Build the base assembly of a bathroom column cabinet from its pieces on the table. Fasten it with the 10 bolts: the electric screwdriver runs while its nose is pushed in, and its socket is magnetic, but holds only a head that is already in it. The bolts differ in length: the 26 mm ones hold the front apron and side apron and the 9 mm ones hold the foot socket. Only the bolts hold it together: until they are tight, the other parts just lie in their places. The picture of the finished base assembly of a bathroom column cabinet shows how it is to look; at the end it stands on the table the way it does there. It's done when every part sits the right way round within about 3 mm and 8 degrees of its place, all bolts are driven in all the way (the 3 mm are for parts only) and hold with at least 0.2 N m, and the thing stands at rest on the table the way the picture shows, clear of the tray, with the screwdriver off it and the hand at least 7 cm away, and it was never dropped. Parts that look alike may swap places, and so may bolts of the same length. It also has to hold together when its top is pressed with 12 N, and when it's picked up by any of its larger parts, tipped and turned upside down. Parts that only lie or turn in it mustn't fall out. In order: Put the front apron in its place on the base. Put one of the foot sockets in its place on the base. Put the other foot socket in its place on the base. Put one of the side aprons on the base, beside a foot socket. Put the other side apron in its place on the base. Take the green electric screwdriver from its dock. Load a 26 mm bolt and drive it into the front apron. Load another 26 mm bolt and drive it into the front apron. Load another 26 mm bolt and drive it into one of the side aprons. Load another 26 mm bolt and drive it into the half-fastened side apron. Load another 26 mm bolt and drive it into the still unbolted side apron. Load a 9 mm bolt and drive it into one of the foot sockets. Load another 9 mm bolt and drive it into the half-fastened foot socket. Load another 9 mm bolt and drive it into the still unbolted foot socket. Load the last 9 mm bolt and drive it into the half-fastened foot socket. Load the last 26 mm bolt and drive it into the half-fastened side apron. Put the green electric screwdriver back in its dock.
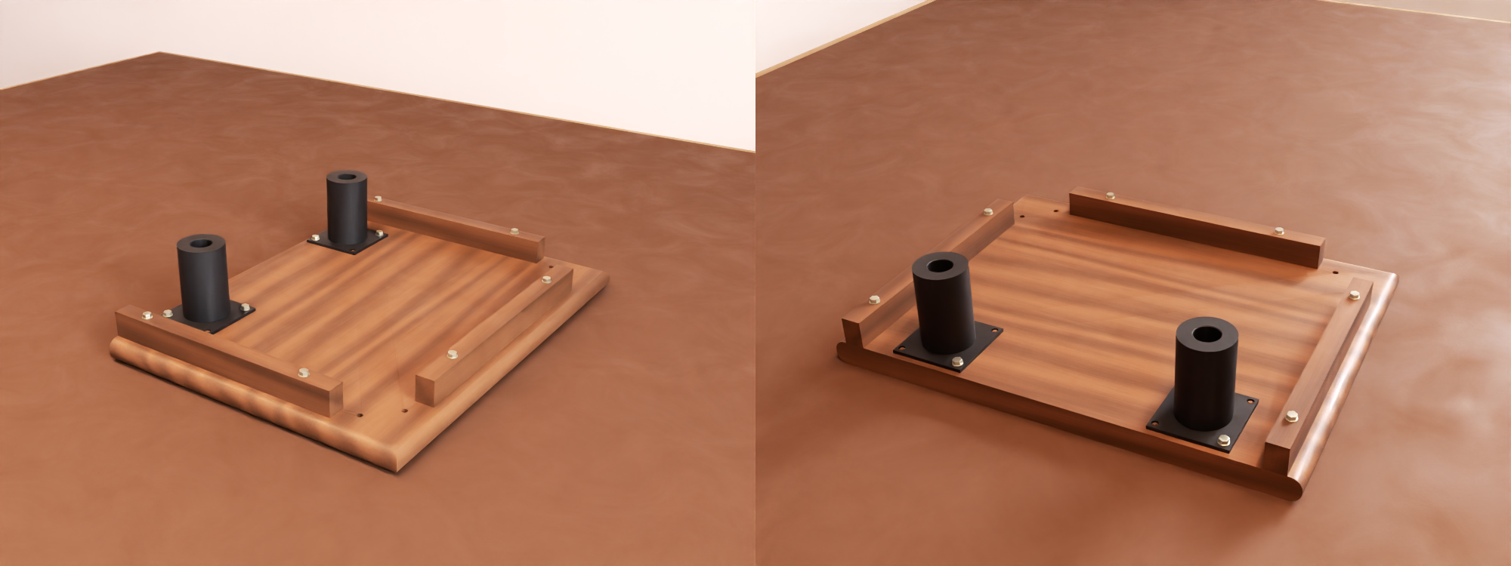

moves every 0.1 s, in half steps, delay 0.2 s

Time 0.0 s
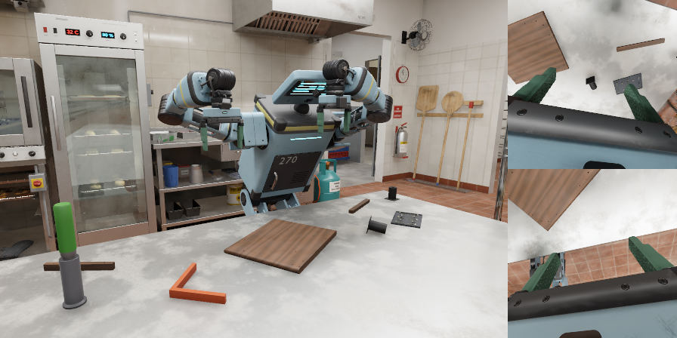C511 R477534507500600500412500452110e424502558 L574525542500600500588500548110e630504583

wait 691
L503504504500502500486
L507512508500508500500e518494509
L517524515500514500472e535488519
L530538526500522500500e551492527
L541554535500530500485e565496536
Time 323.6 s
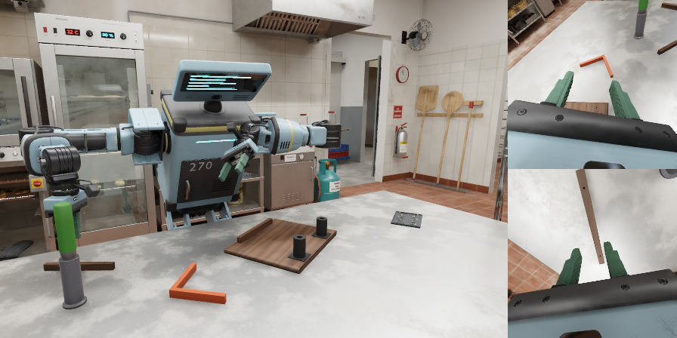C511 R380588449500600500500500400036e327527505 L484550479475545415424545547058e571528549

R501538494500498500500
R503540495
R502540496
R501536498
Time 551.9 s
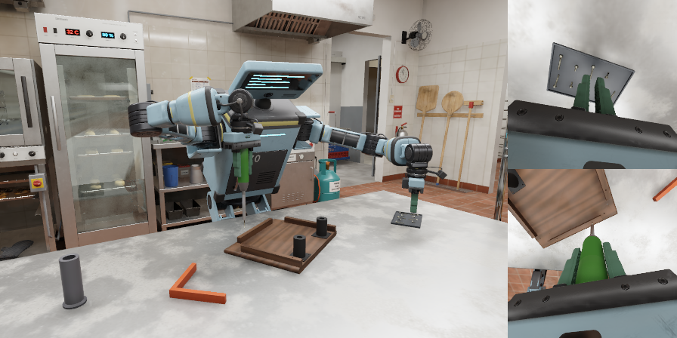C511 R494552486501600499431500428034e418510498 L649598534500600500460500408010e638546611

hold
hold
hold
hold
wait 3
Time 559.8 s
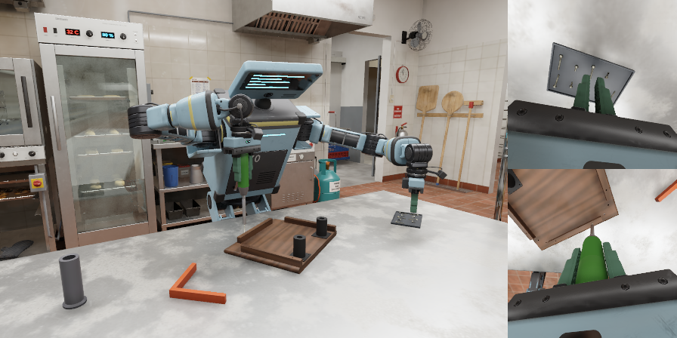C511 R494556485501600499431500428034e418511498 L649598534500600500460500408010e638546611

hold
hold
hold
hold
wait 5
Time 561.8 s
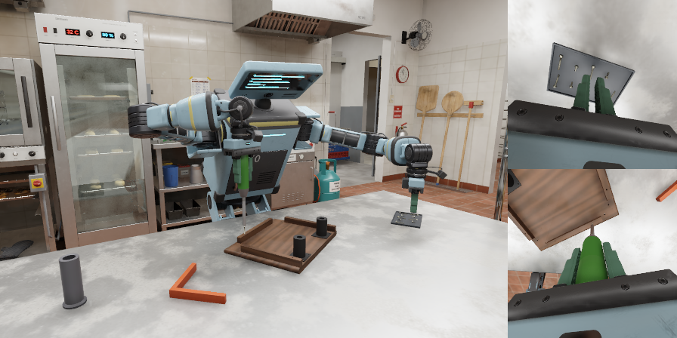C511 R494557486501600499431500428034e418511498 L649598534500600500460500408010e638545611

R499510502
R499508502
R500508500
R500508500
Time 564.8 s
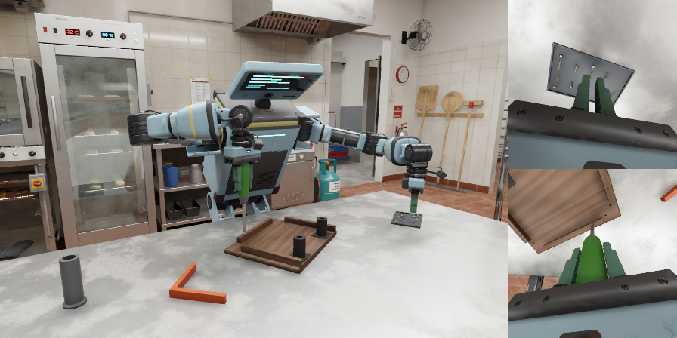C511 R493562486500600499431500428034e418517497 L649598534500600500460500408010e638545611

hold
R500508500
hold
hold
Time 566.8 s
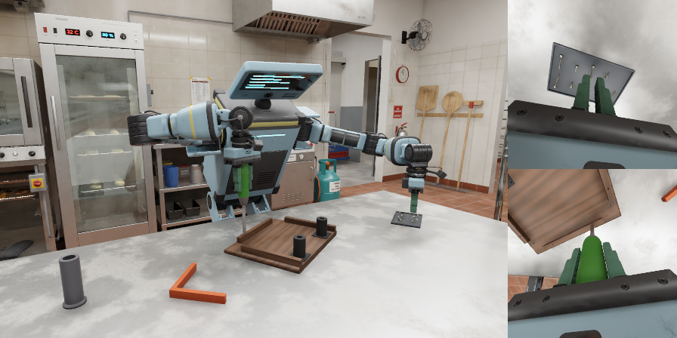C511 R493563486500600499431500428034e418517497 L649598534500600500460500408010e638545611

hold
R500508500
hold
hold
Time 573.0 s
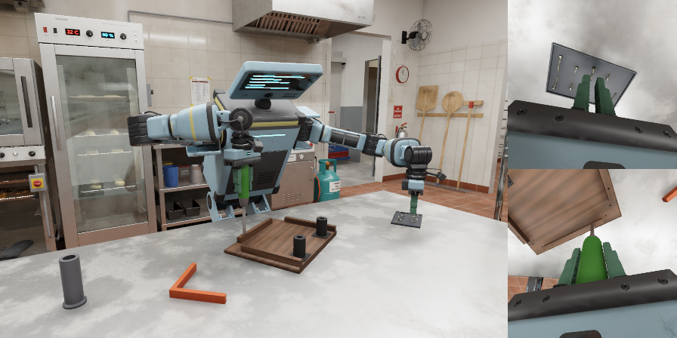C511 R494564486500600499431499428034e418518497 L649601534500600500461500408010e638546611

L500512500
L500506500
hold
hold
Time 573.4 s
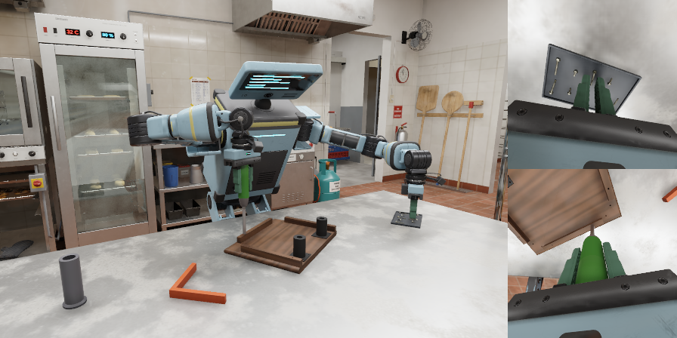C511 R494564486500600499431499428034e418518497 L649604535500600500461500408010e637548611

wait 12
L501502498
L502504496
L502506496
L501508498
L501508498
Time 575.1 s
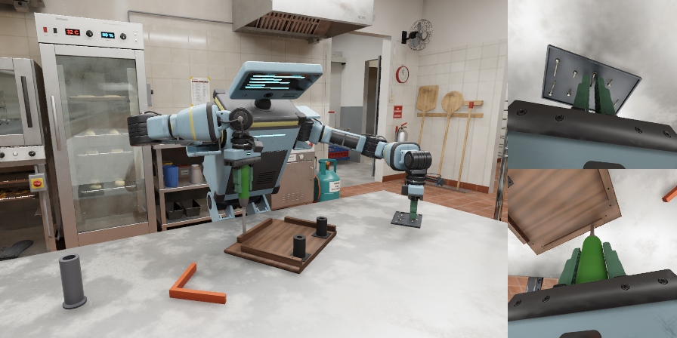C511 R494564486500600499431499428034e418518497 L649605534500600500461500408010e637548611

L500506500
L500506500
L500506500
L500506500
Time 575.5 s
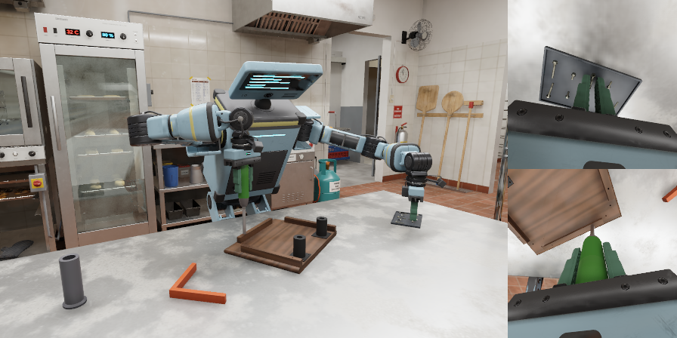C511 R494564486500600499431499428034e418518497 L649606534500600500461500408010e637548610

L500500500
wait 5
L501500498500500500497
hold
L501500498500500500497
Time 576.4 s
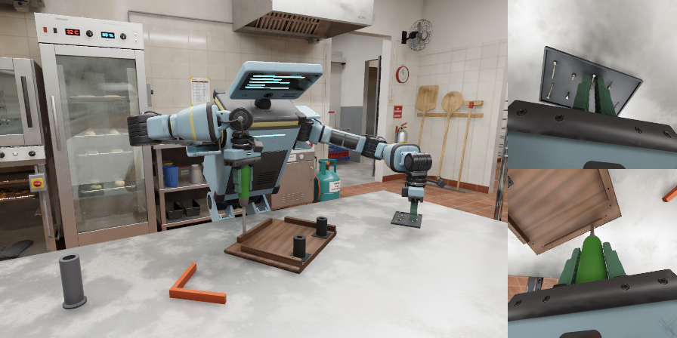C511 R494564486500600499431499428034e418518497 L649607534500600500461500408009e637548611

hold
hold
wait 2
L500502500500500500506
hold
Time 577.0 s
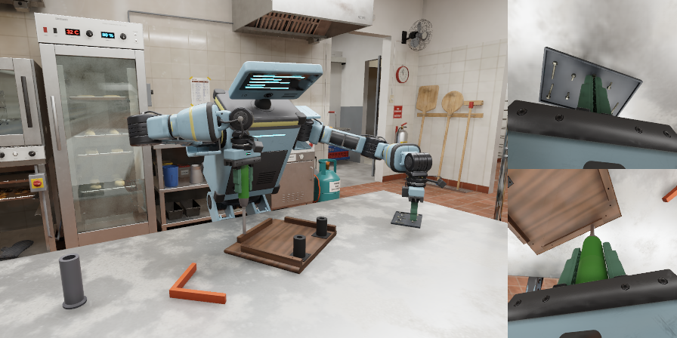C511 R494564486500600499431500428034e418518497 L649606534500600500461500408002e637548610

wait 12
L500500500
R500504500500496500500 L498496499
R500484500 L498488499
R500442500 L501476498
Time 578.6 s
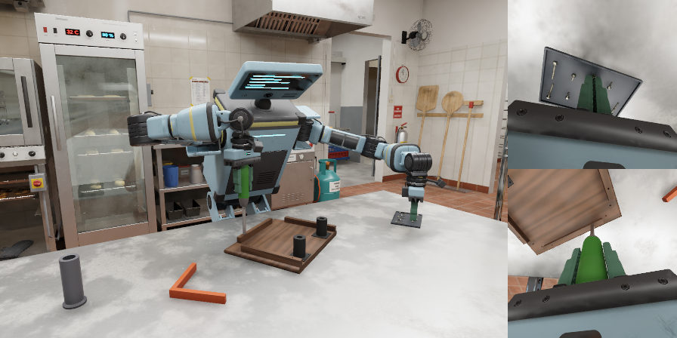C511 R494564486500600499431500428034e418518497 L649606534500600500461500408002e637548610

R500426500500498500500 L501466498
R501454503 L500460500
R499488502 L499462502
L500472500
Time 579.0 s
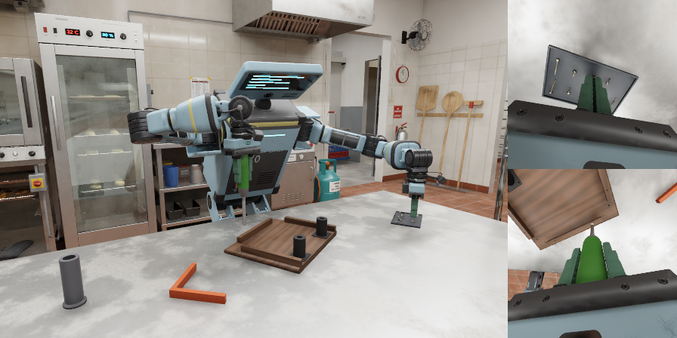C511 R493555486501600499433500426034e418515497 L649602534500600500461500408002e637547611

L500482500
hold
hold
hold
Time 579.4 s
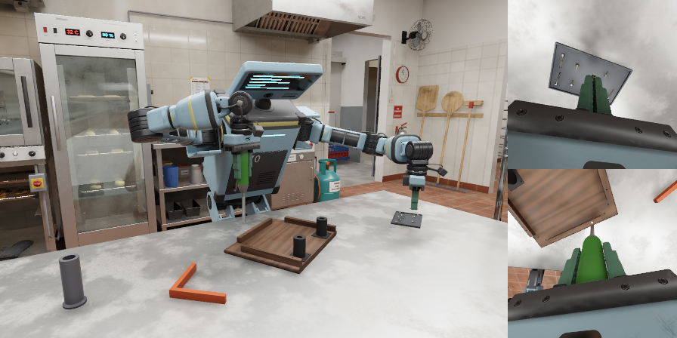C511 R493553486500600499433500426034e418514497 L649595534500600500461500408002e638544611

hold
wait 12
R504496500 L497500501500502500500
R513490500504498497500 L487498498498506499500
R526484502511496492500 L476496495495514496500
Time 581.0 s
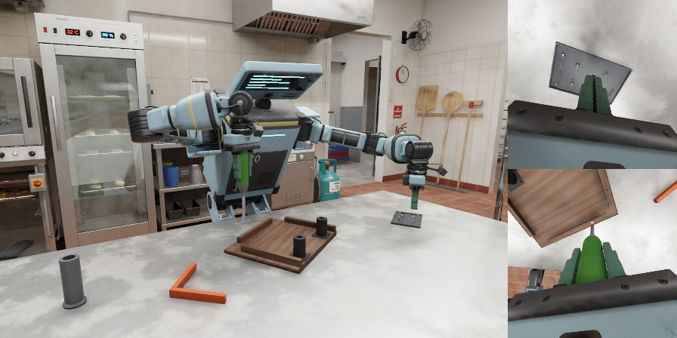C511 R493553486500600499433499426034e418514497 L649595534500600500461500408002e638544611

R546480502518494486500 L461494492491524491500
R568478502522490482500e545498486 L447492490487532489500
R590476502530486475500 L435490488486538489500
R604476502535484470500 L427488486485542486500
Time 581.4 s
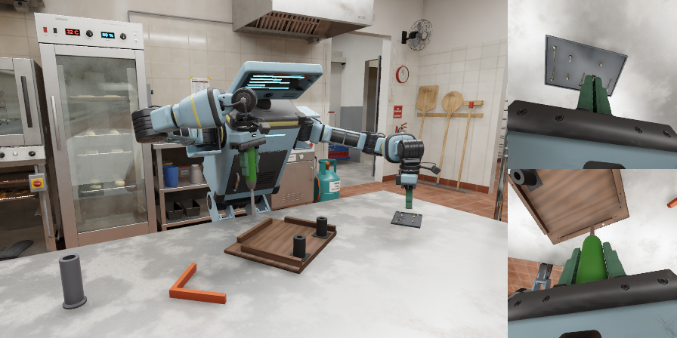C511 R501550486507599509436512424034e422514496 L642594533504600495449498414002e638545612

R608478502537482469500 L421488484485544486500
R605480504535482470500e582518487 L418488482485546486500e500498500
R594486508531486473500 L418486482485546486500
R578492509524490478500 L419484483482544487500
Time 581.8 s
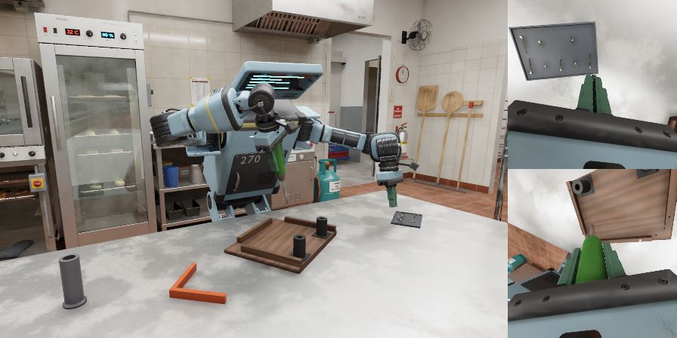C511 R524545487525590537452545424034e438517492 L626592530511597481424496435002e639546615

R557500510519492485500 L417486484483544489500
R539504512512496490500 L417486484482544491500
R519508511 L415486483480544495500
R505506507 L413484482479546498500
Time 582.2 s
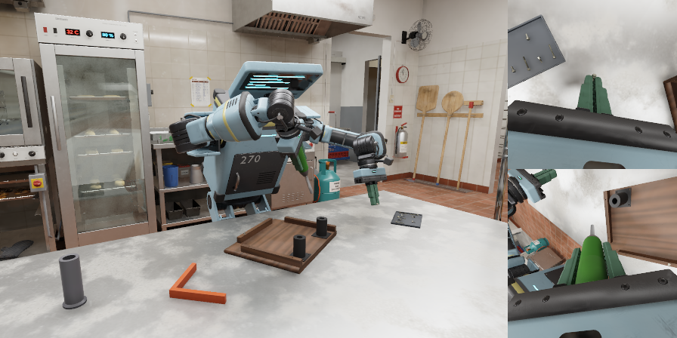C511 R539545489533578554465563431034e452521491 L608589526511593464406498465002e638546614

R500502504 L412482484477546502500
L413484486479544503500
L413486486479544503500
L412486484478546505500
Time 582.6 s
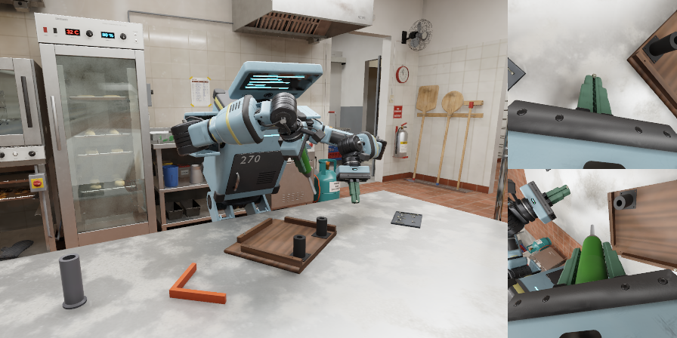C511 R541546490534577554466564431034e454523491 L589585522497585448400496499002e637548612

L411484486478546505500
L415484487479542503500
L420484486480538504500e489506472
Re500494500 L433488483485532504500
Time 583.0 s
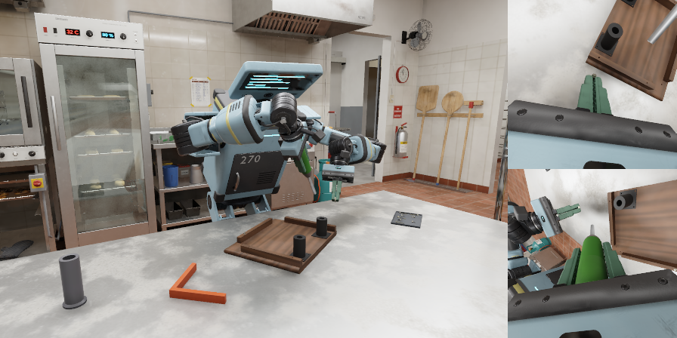C511 R541546490534577554466564431034e454523491 L570582519476576440406496533002e635551609

L449492482490522502500
L464494482493512501500
L480498486
L491498491
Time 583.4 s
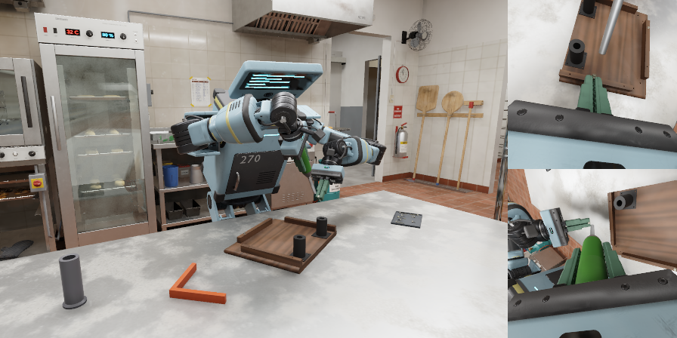C511 R541546490534577554466564431034e454522491 L556580515462569439415499552002e633552603

L497500496500500500500
hold
hold
hold
hold
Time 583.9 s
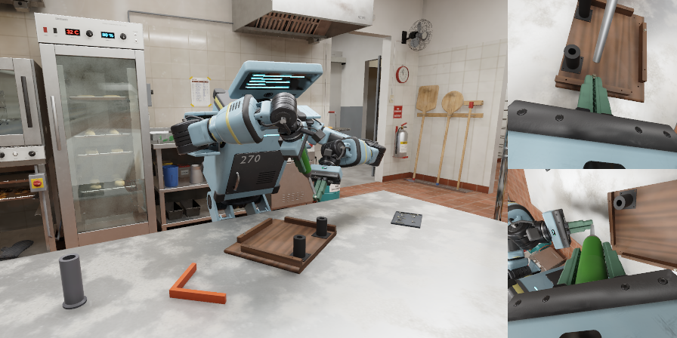C511 R541546490534577554466564431034e454522491 L555579514461569439415500553002e631553600

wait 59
L500498500500500500509
L499498497
L499496497
L498494495
L497492492
L495492491
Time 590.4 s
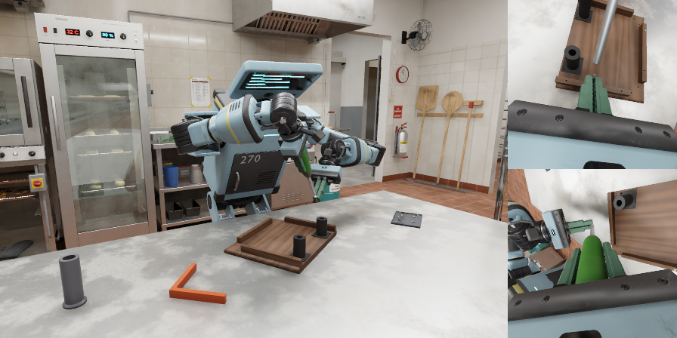C511 R541546490534577554466564431034e454522491 L554579513461569439415500553002e631553600

L495490491
L496490494
L497494496
L499496497
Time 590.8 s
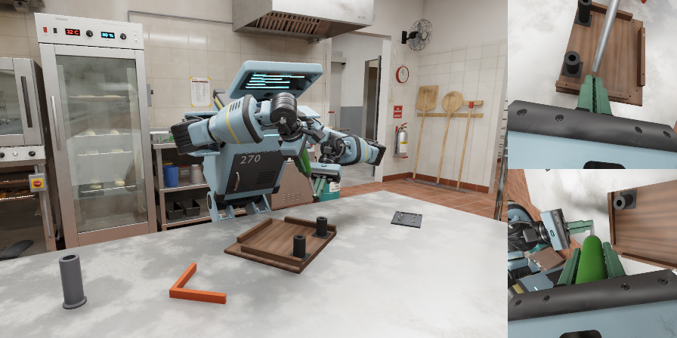C511 R541546490534577554466564431034e454522491 L554577511461569439415499553002e630552598

hold
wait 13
L500498500
L500496500
L499494497
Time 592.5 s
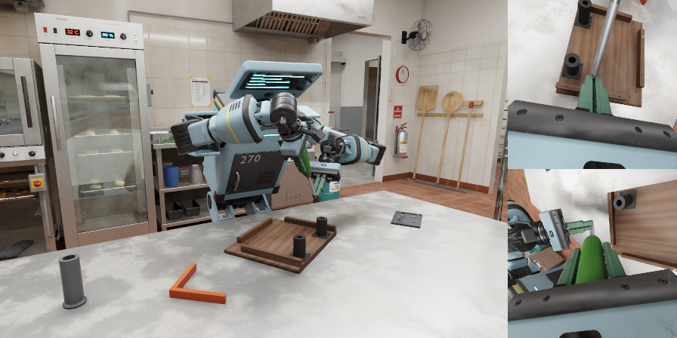C511 R541546490534577554466564431034e454522491 L553576511461569439415500553002e630551597

L497496496
L497496496
L497494496
L497492496
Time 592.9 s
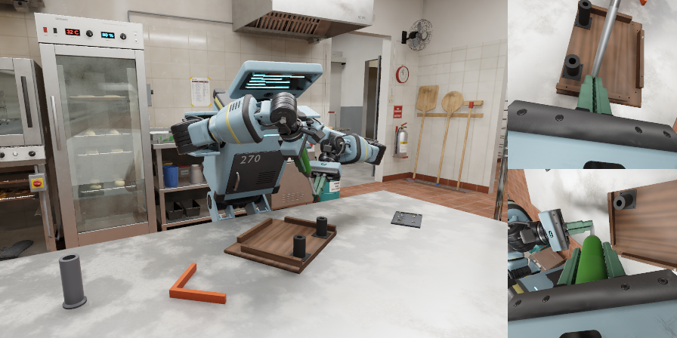C511 R540546490534577554466564431034e454522491 L553575510461569439415500553002e630551596

L497492496
L495490496
L495490496
L495490496
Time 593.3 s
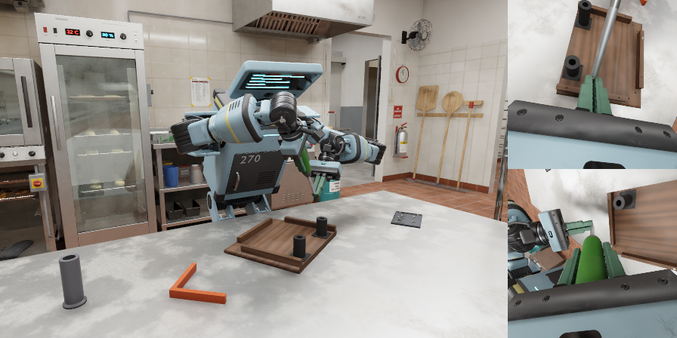C511 R540545490534577554466564431034e454522491 L553575510461569439415499553002e630551595

L495488493
L495488493
L495488493
L495486493
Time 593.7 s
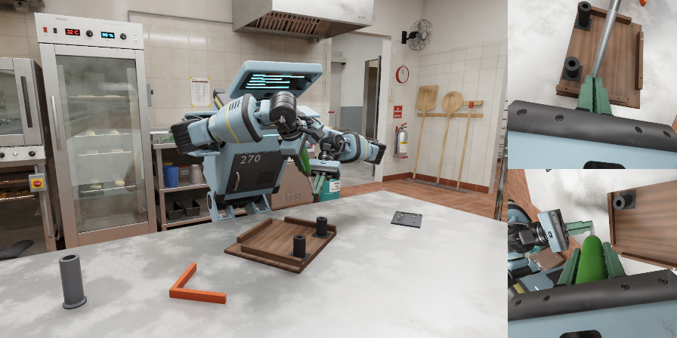C511 R540545490534577554466564431034e453522491 L553574509462570439415499553002e629550594

R500498500500500500500 L500498500500500500500
L502500501497500501500
hold
hold
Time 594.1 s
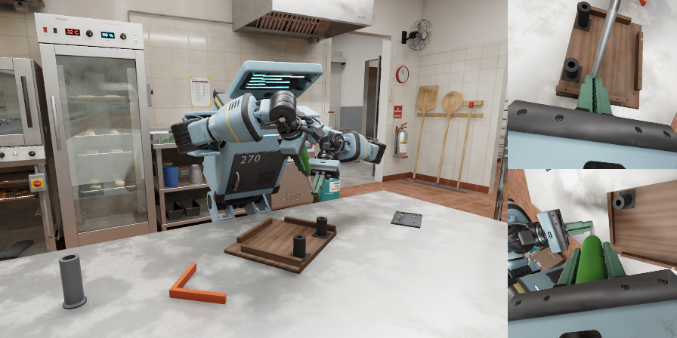C511 R540544489534577554466563431034e454522491 L552574509462571440415499553002e629549594

hold
hold
hold
hold
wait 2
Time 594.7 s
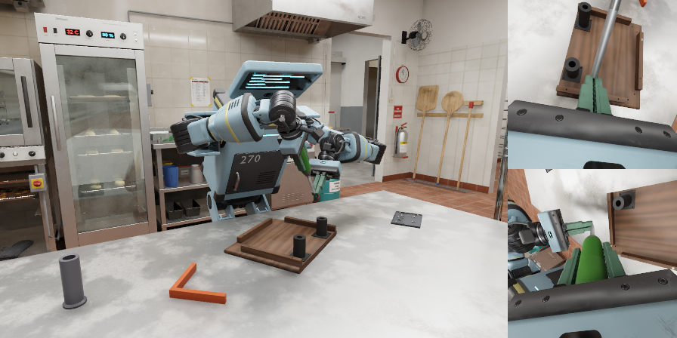C511 R540545489534577554466563431034e453522491 L553574509462570439415499553002e629550594

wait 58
L498496499499500502514
L498498499497502501509
hold
hold
hold
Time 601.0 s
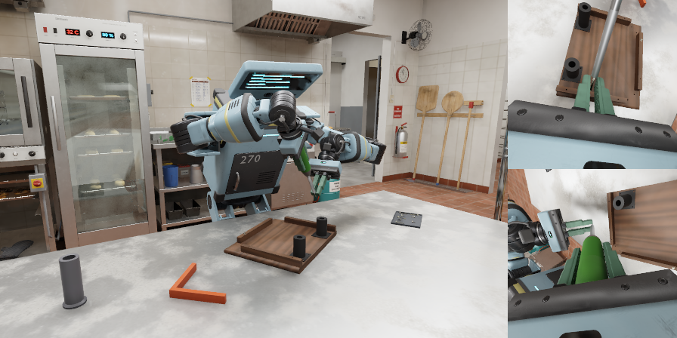C511 R540545489534577554466563431034e453522491 L552574509461569439415499553014e629550594

hold
L501500503
L502498505
L505494509500500500504
R499498502 L513490515502498501500
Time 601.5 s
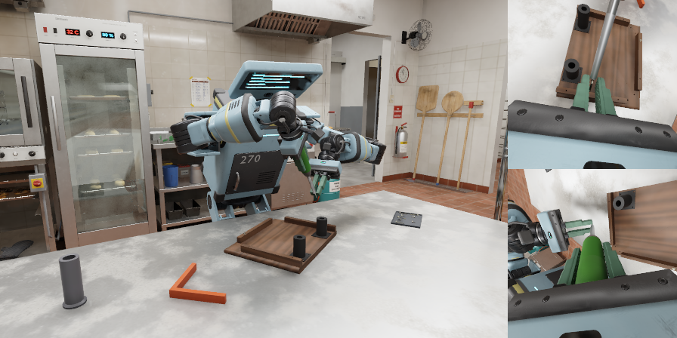C511 R540545489534577554466563431034e453522491 L552574509461569439416500554011e630550595

R496500505497500501500 L523488520503494499497
R485502513491500505500 L540490524507486499500
R472502524484500510500 L558496528512478499500
R456502541476500517500 L575506530515470496500
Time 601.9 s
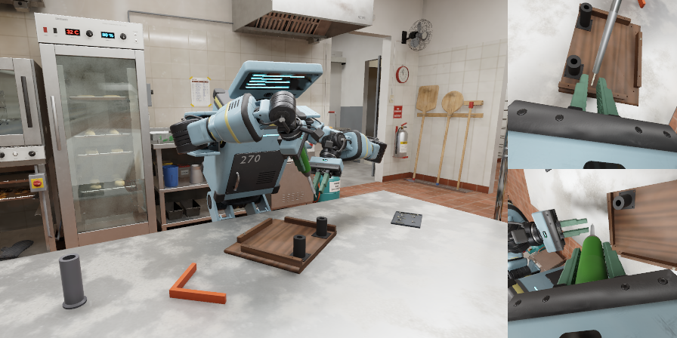C511 R540545490534578553465563430034e453522491 L555572512462569439414499552014e632549598

R441502553467502522500 L589516528520464496500
R431502560461502525500e452456508 L596520527521458497500
R426500564459500529500 L598522528522456495500
R433502561462500528500 L600524529524456496500
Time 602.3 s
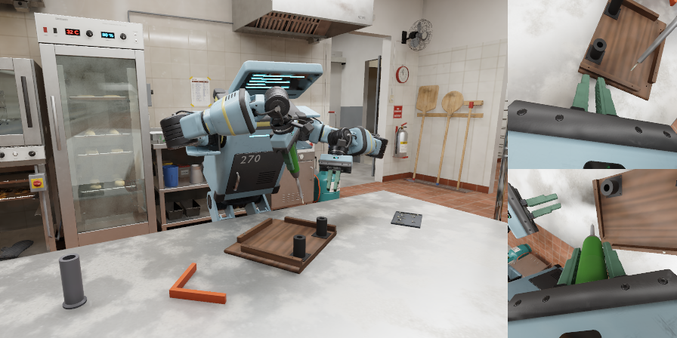C511 R531546498525590537458544420034e444518491 L571573518476577440405496532011e636546606

R441510552466502524500 L601526529524456496500
R457514537474502516500e495472506 L600520531524456496500
R470518525483500512500 L597518534523456498500
R483518516492500507500 L593518532521458502500
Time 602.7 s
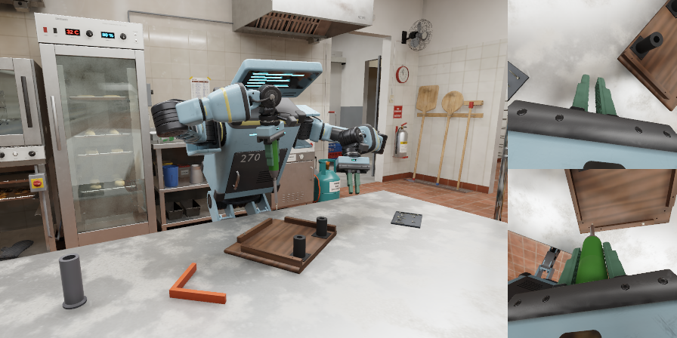C511 R516548511506599508452510413034e438509493 L593578524497586450400496499011e639542614

R494516508 L594522530522458506503
R499510502 L594522530520456510500
L593520532519456511497
L592518536518456513497
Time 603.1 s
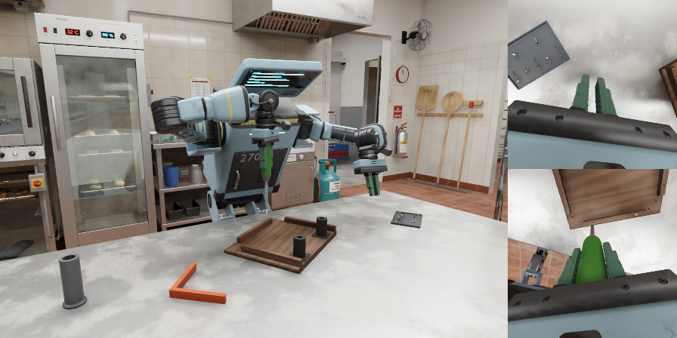C511 R512552515501600500451500413034e438507493 L614582531509594466406497466012e640540620

L592520536518456513500
L592522534518458513500
L591520533518458513500
L580522528517462511500
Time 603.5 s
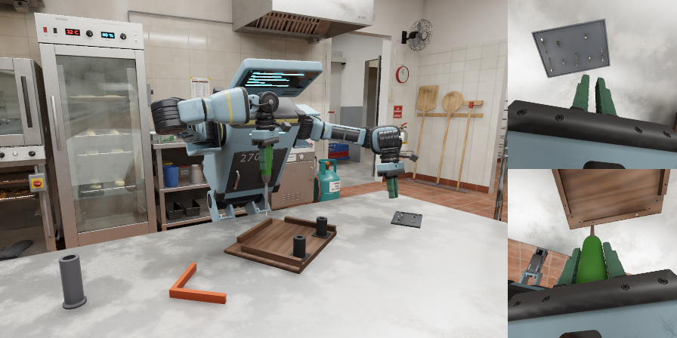C511 R512552515501600500452500413034e438508493 L634587539508598483423495436011e641539624

R499498502499500502500 L565526521513468509500
L548530515510478507503
L530532508507486504500
L514528503504492502497
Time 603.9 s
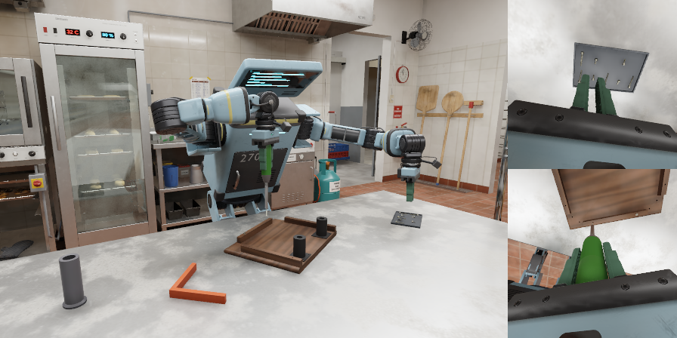C511 R512552515500600500451500413034e438507493 L652592545502600497445498417011e641540623

L504520500
L500512500
hold
hold
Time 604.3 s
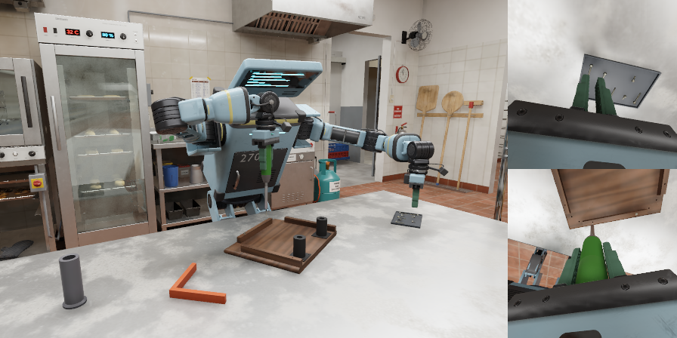C511 R512552515500600500452500413034e439507493 L656598546499600500451500413011e640542621

hold
L500500500500500500503
hold
L500500500500500500497
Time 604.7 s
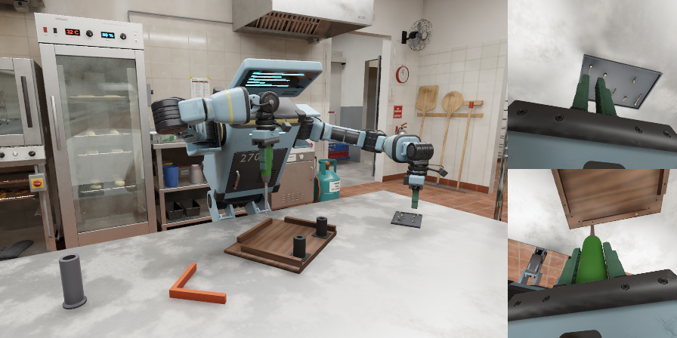C511 R512552515500600500452500413034e439507493 L656598546499600500451500413011e640542621

hold
hold
hold
hold
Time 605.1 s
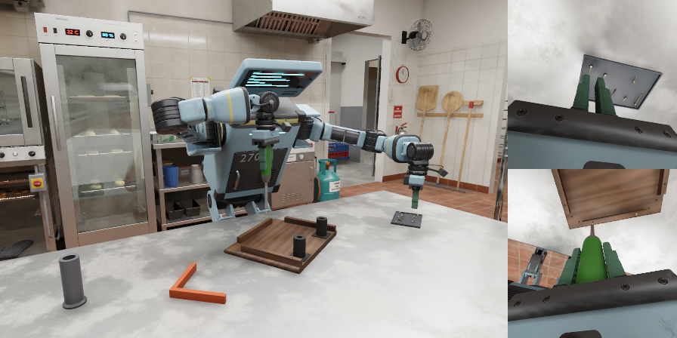C511 R512552515500600500452500413034e439507493 L656598546499600500451500413010e640542621

hold
hold
hold
hold
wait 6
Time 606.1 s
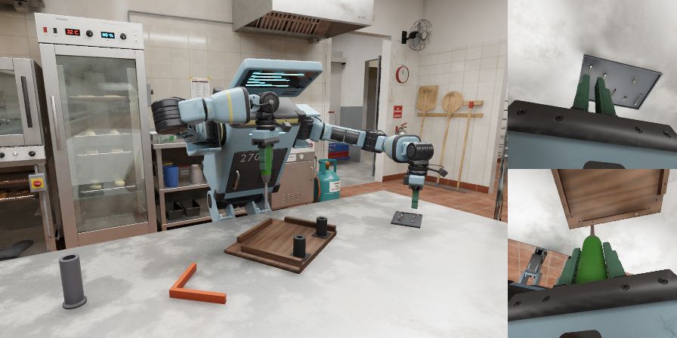C511 R512552515500600500452500413034e439507493 L656598546499600500451500413010e640542621

hold
hold
hold
hold
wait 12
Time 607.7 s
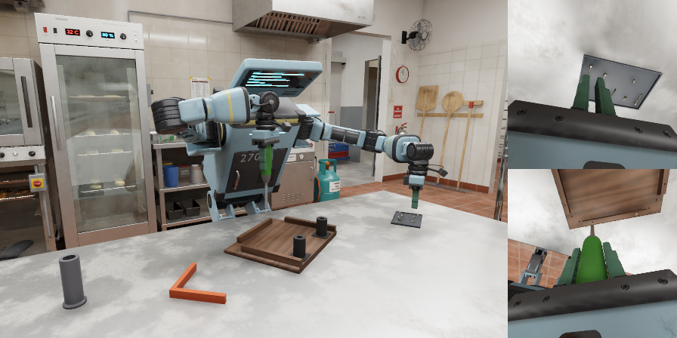C511 R512552515500600500452500413034e439507493 L656598546499600500451500413010e640542621

hold
hold
hold
hold
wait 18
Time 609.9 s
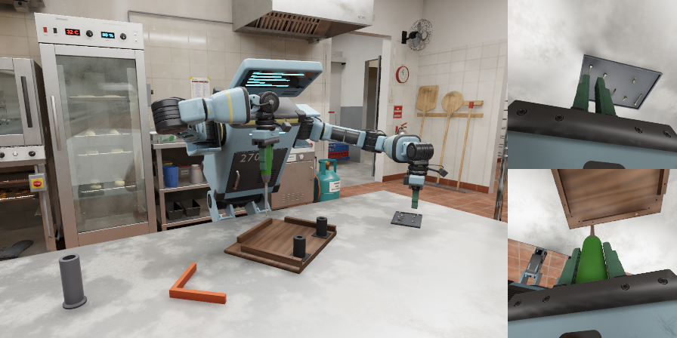C511 R512552515500600500452500413034e439507493 L656598546499600500451500413010e640542621

hold
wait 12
R500500500
R501502498
R501506498
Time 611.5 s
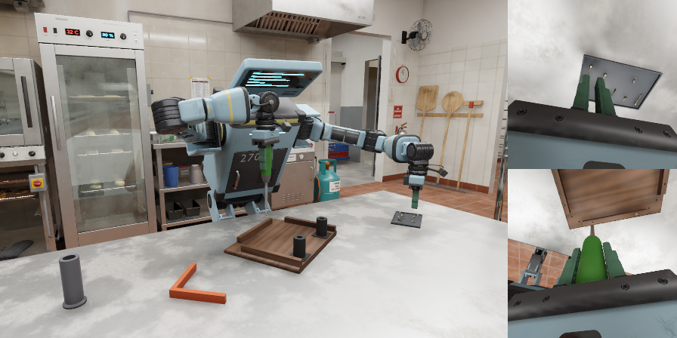C511 R512552515500600500452500413034e439507493 L656598546499600500451500413010e640542621

R500508500
R500510500
R500510500
R500506500
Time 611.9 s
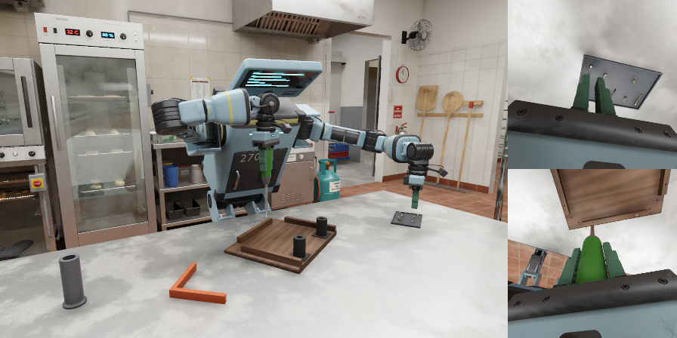C511 R512554514500600500452500413034e439508493 L656598546499600500451500413010e640542621

R500502500
R500500500
hold
hold
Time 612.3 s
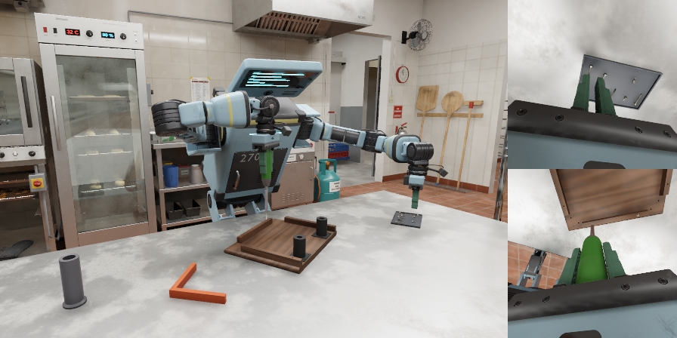C511 R512556514500600500451500413034e438509493 L656598546499600500451500413010e640542621

R500498500
hold
hold
hold
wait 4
